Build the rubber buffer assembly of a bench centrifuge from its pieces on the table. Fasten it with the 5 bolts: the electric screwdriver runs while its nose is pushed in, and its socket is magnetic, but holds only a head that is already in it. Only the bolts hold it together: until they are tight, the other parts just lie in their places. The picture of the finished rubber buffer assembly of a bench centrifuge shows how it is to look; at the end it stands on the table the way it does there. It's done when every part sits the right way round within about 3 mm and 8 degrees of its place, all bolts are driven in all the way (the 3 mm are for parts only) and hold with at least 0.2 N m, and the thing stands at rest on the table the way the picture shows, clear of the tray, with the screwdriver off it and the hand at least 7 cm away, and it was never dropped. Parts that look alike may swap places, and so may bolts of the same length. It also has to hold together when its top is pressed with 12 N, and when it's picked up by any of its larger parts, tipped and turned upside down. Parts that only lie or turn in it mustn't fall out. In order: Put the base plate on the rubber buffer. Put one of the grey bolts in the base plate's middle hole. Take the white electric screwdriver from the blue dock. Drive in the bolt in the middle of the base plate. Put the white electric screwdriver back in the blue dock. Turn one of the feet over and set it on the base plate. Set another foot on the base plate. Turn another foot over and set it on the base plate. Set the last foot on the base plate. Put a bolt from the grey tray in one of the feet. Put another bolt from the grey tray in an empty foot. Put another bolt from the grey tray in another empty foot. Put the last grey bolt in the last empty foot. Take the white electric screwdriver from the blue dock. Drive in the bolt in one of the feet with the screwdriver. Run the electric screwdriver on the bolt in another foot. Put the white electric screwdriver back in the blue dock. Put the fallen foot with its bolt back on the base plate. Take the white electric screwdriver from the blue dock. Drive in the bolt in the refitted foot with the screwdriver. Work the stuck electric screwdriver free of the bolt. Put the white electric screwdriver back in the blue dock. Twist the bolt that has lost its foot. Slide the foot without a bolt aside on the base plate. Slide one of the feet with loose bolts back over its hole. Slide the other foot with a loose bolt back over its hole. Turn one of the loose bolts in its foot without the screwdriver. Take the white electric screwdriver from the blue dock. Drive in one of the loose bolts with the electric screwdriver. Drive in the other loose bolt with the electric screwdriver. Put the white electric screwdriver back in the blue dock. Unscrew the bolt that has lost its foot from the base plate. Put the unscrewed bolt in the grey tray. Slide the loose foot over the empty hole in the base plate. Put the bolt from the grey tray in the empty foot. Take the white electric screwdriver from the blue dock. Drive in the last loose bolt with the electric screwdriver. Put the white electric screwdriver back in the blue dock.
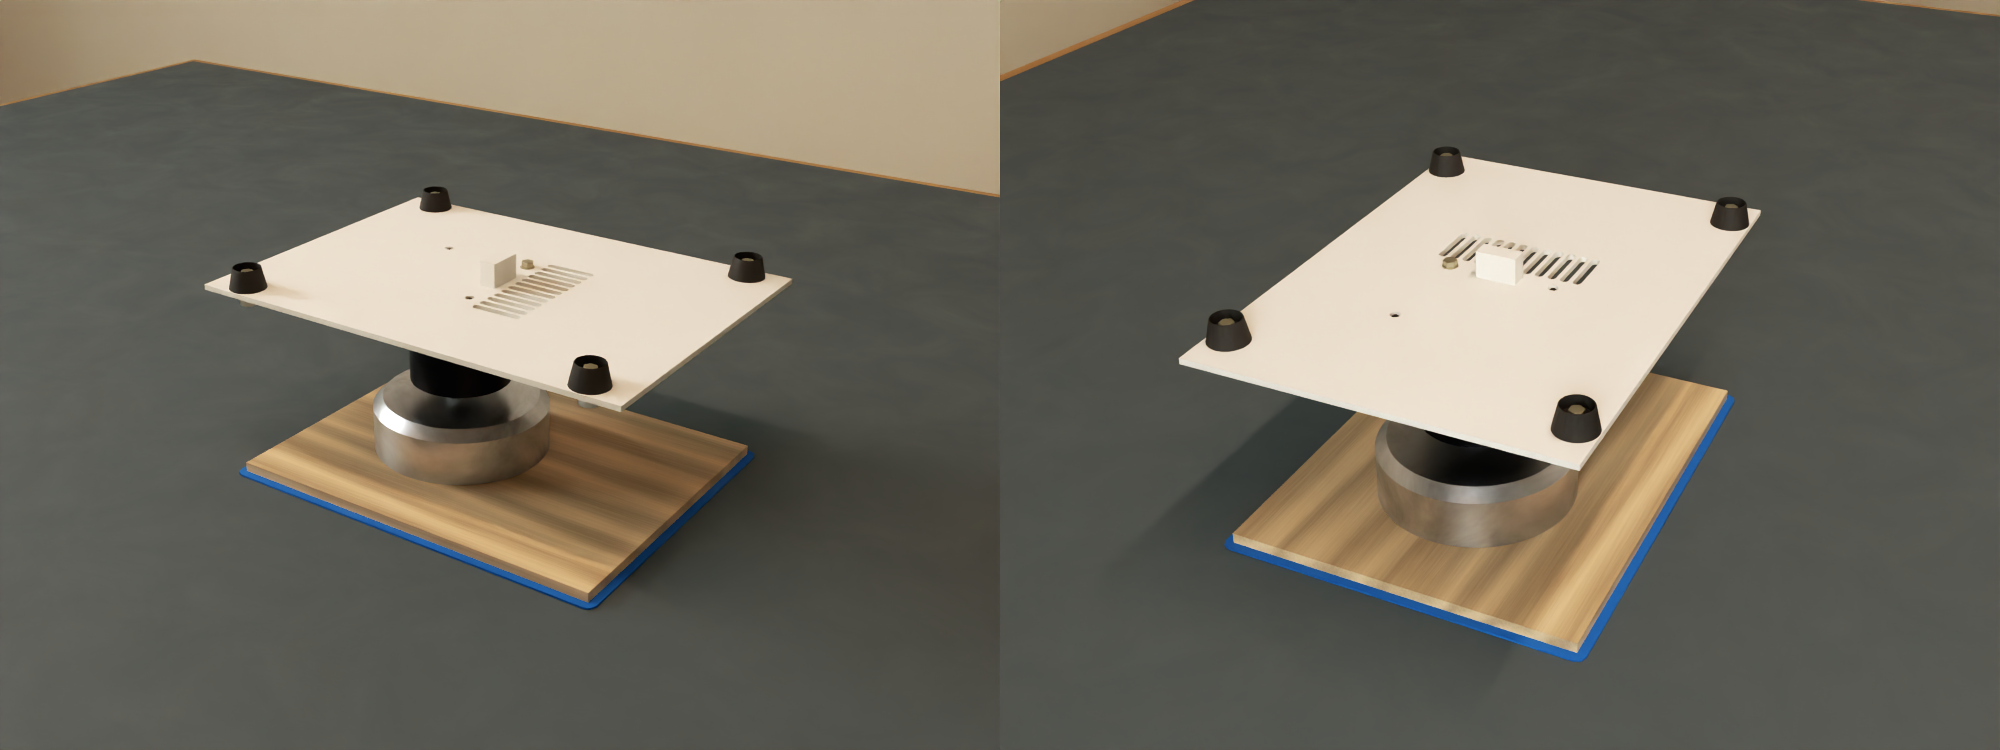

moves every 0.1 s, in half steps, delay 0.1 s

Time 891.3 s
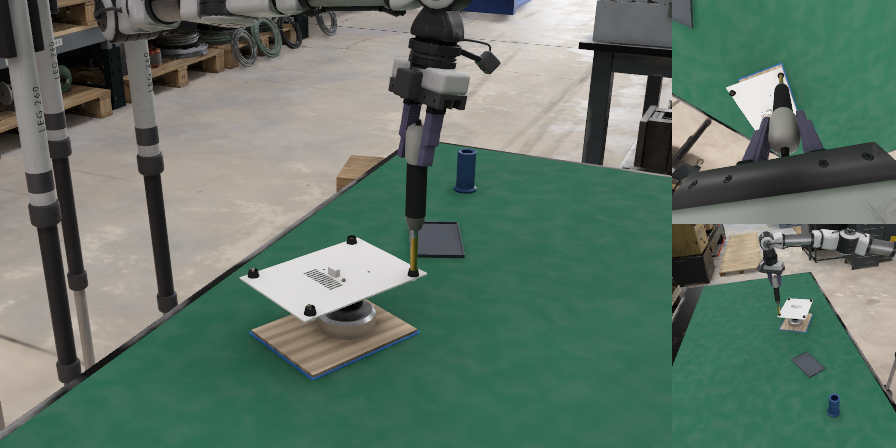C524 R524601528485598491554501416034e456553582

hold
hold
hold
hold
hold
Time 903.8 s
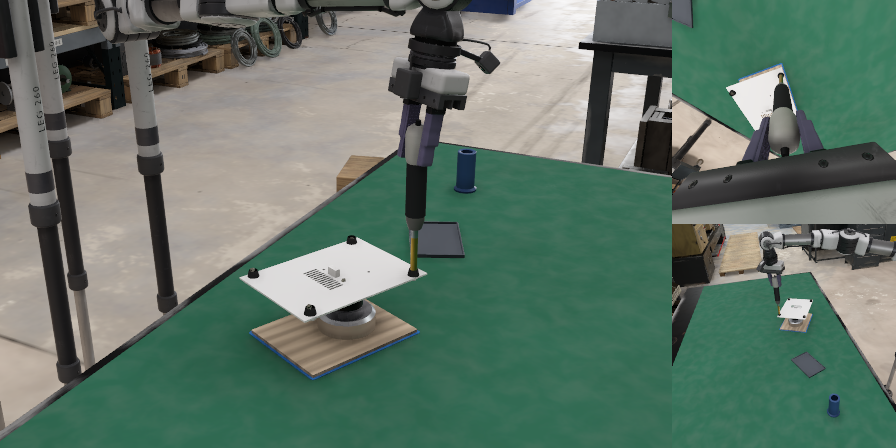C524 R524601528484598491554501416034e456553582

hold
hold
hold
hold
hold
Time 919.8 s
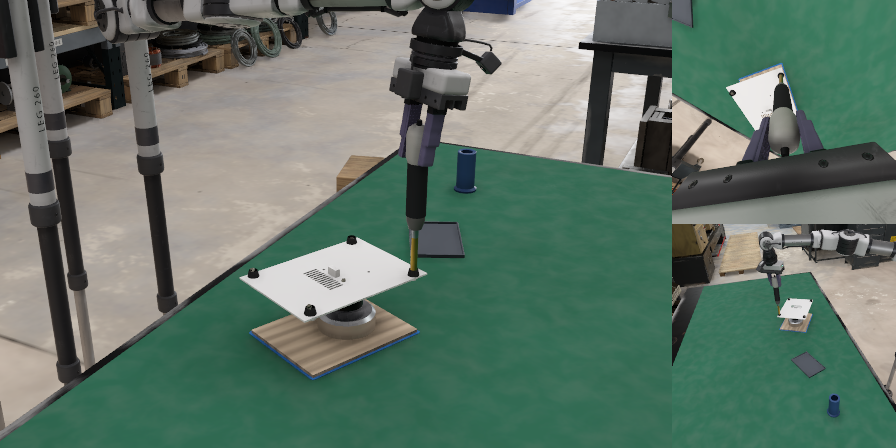C524 R524601528484598491554501416034e458554583

R498496503
R496498502
R495502504
R495506504
R498508503
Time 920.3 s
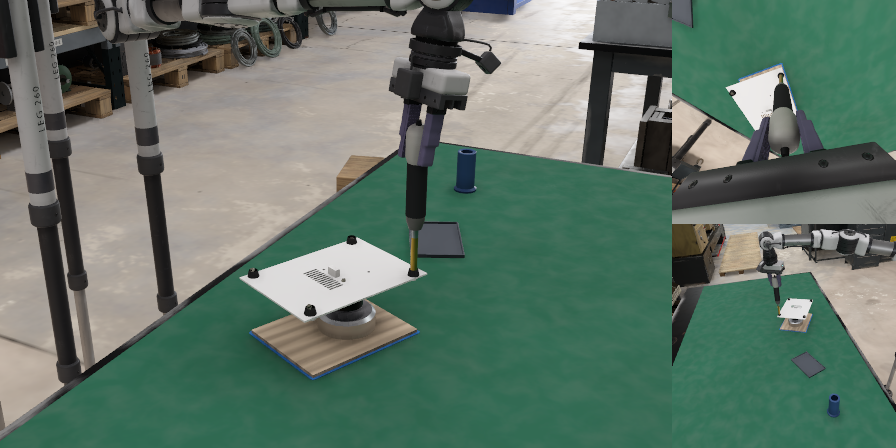C524 R524601528485598491554501416034e456553582

R498510503
hold
hold
hold
hold
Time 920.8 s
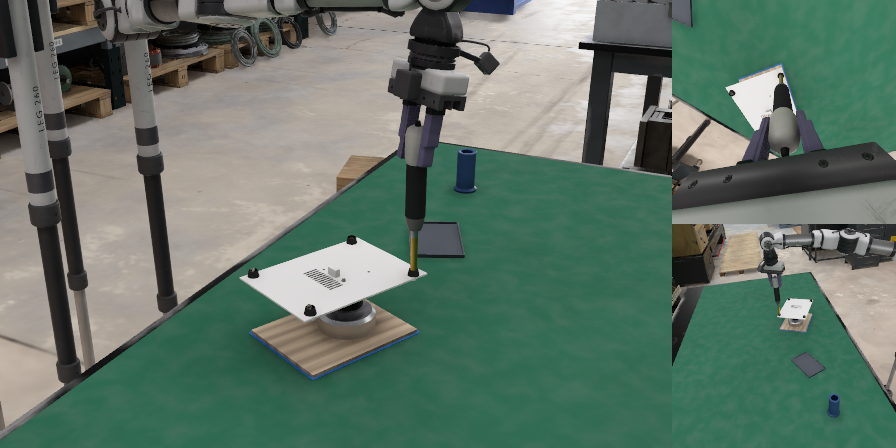C524 R524601528485598490555500416034e456553581

hold
hold
R498506503
R498500503
R499492502
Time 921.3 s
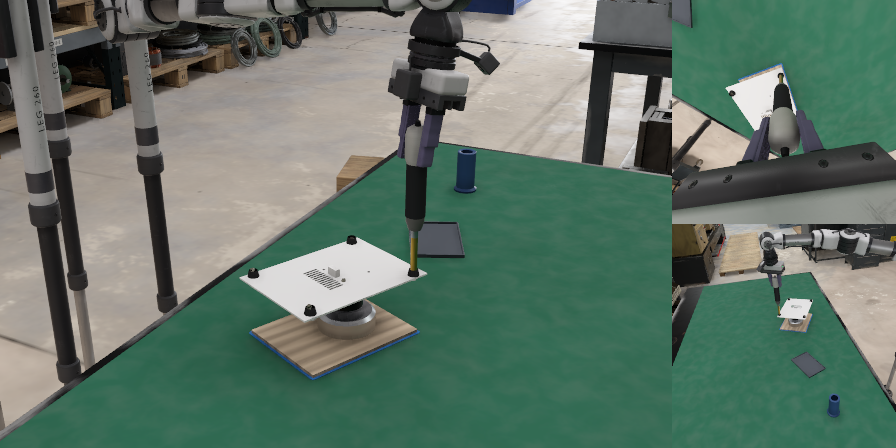C524 R524601528485598490554500416034e456553581

R499486502
R499480502
R498478503
hold
hold
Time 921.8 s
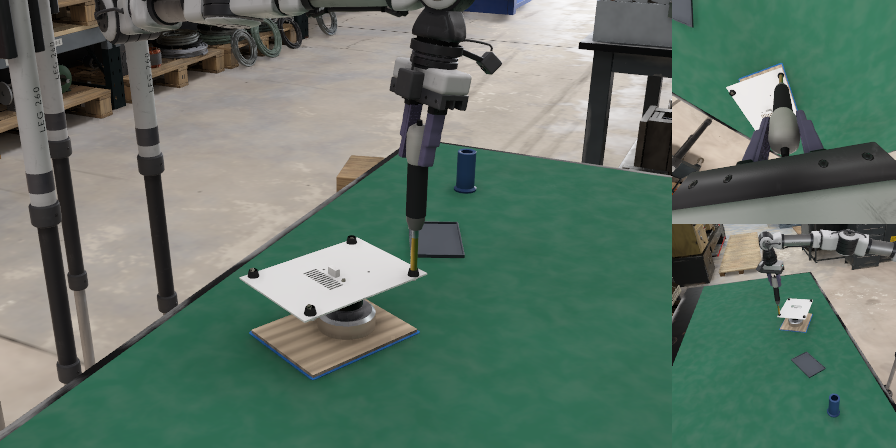C524 R524601528484598491554501416034e457553583

hold
hold
hold
hold
hold
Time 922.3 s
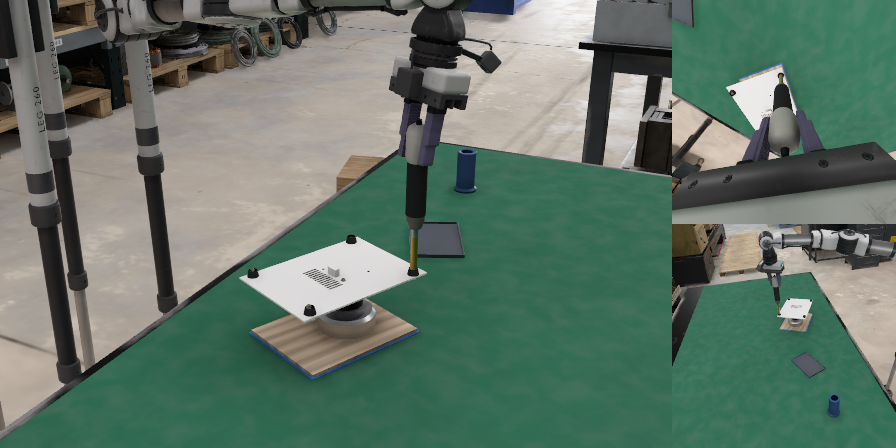C524 R524601528484598491554501416034e457553583

hold
hold
hold
hold
hold
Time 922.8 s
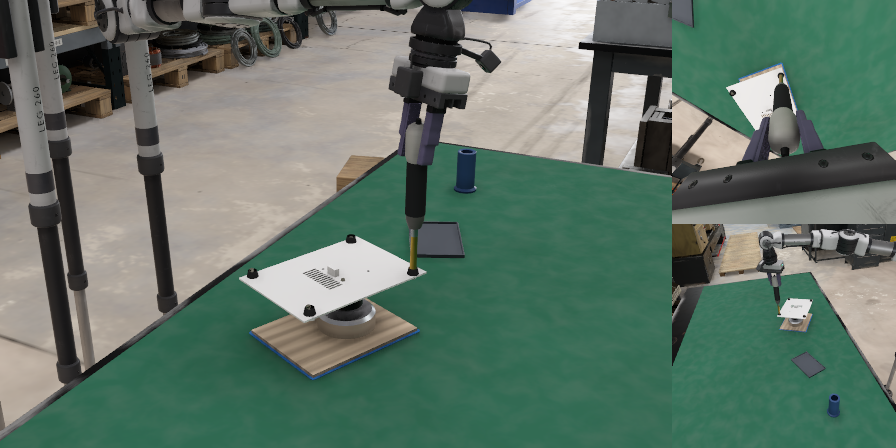C524 R524601528484598491554501416034e457553583

hold
hold
hold
hold
hold
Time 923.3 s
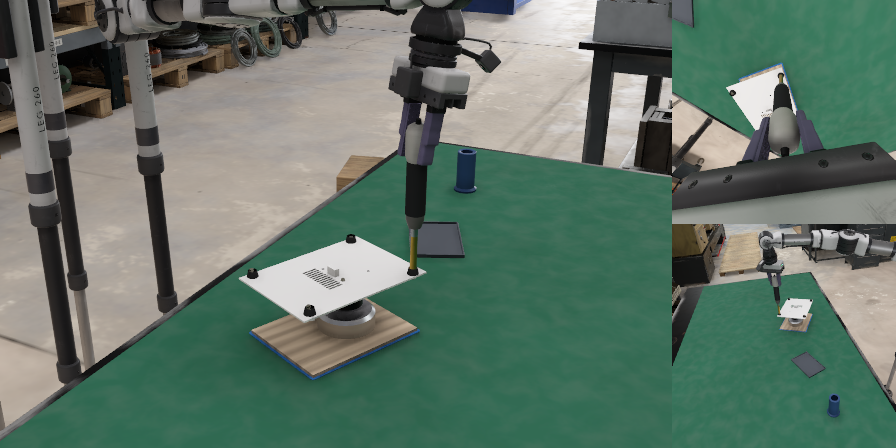C524 R524601528484598491554501416034e457553583

hold
hold
hold
hold
hold
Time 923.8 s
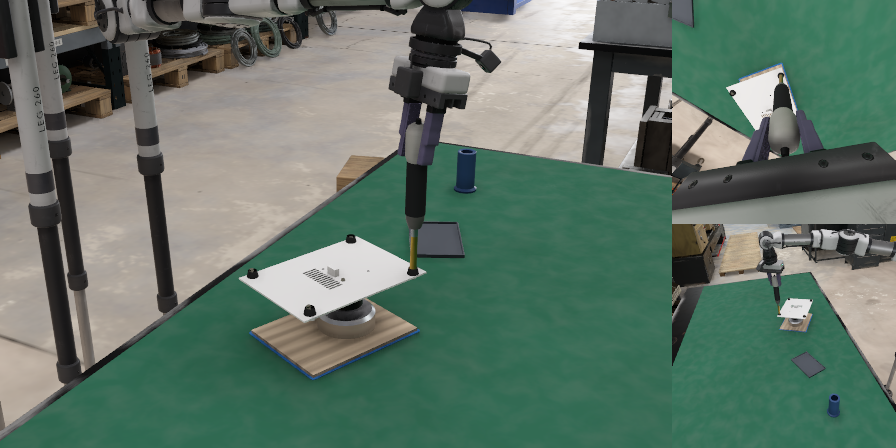C524 R524601528484598492554501416034e457553583

hold
hold
hold
hold
hold
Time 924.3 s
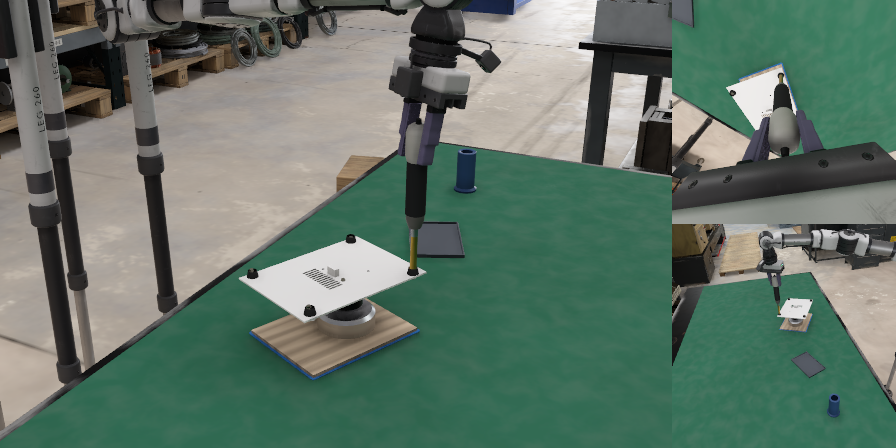C524 R524601528484598491554501416034e457553583

hold
hold
hold
hold
hold
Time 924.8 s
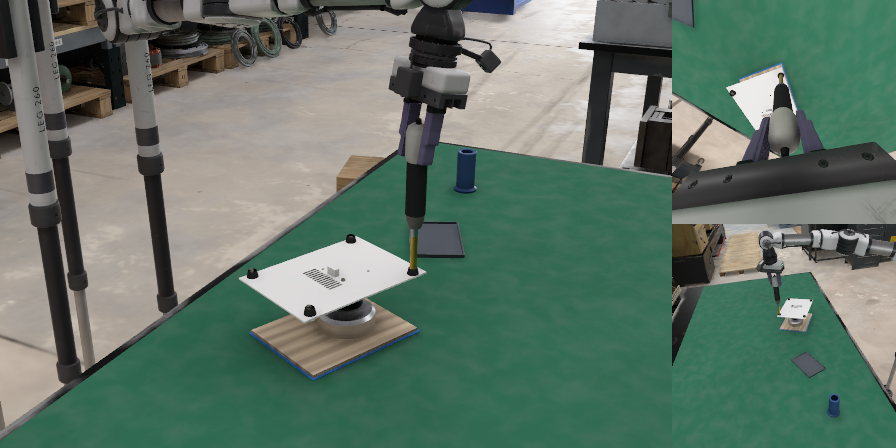C524 R524601528484598492554501416034e457553583

hold
hold
hold
hold
hold
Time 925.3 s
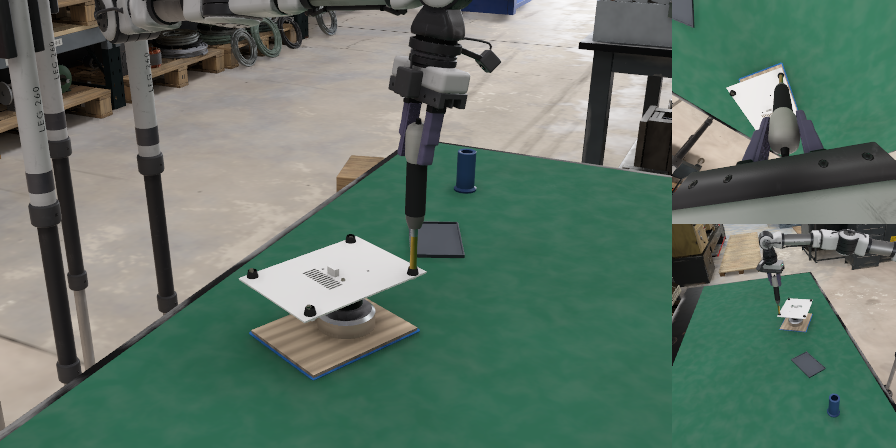C524 R524601528484598492554501416034e457553583

hold
hold
hold
hold
hold
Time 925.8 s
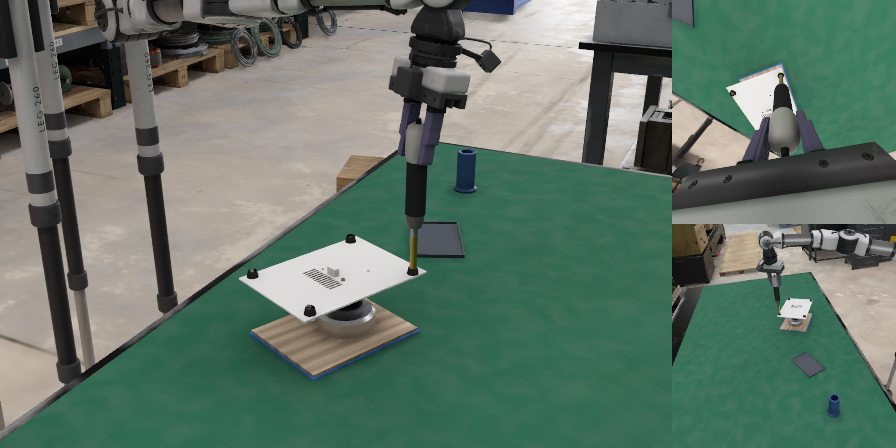C524 R524601528484598492554502416034e457553583

hold
hold
hold
hold
hold
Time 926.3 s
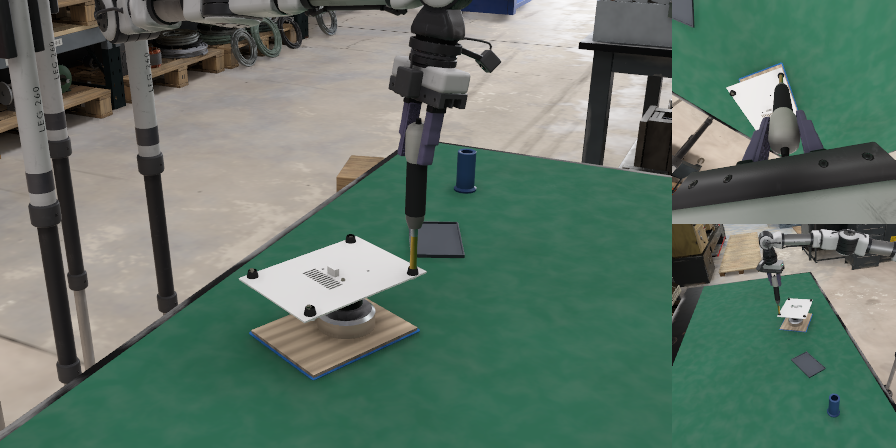C524 R524601528484598492554502416034e457553583

hold
hold
hold
hold
hold
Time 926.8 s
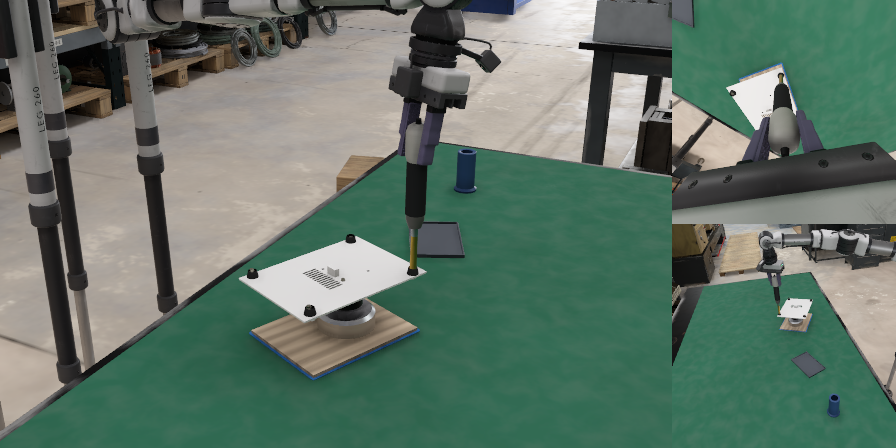C524 R524601528484598491554501416034e457553583

hold
R499484504
R499486504
R499490504
R498492506
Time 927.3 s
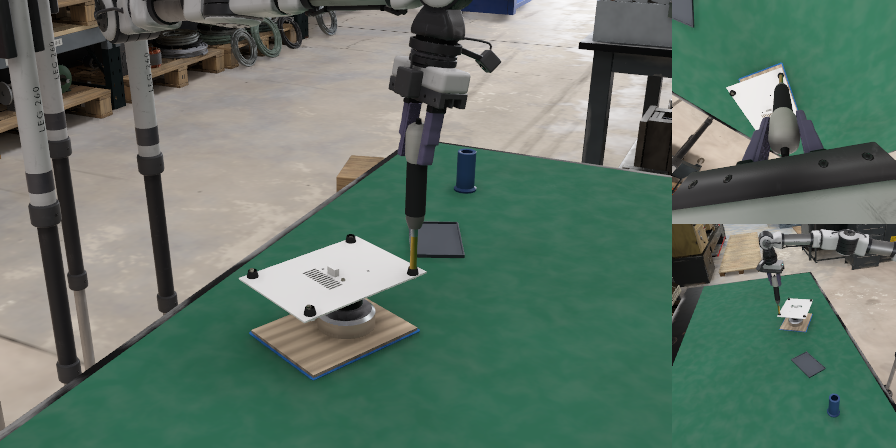C524 R524601528484598492554502416034e458553583

R498496506
R496498505
R496502505
R498504503
R499508502
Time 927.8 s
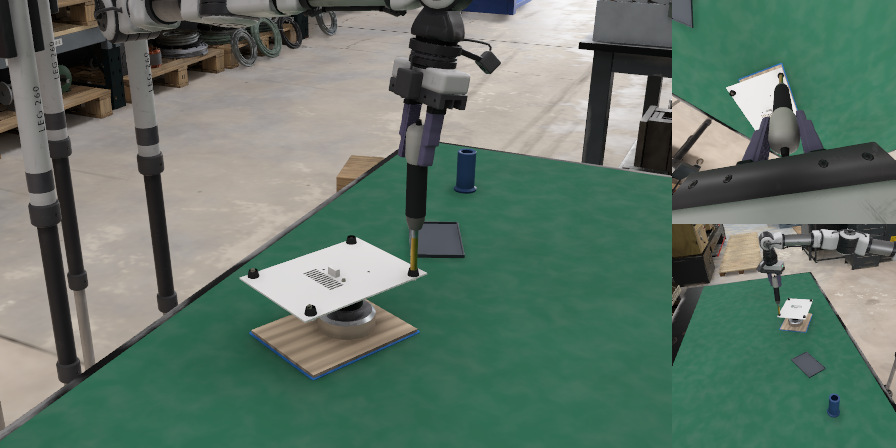C524 R524601528485598491554501416034e456553582

R499510502
hold
R499510502
R499510502
hold
